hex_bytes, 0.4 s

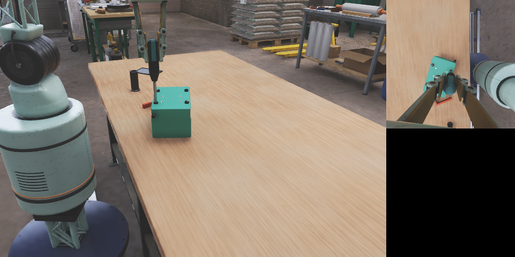R -129 240 984, 1 100 2, -98 2 -21, 33. Base. Camera 538, 0 46 89, 100 0 0

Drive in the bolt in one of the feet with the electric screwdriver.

7FF801815800800800E29800800800
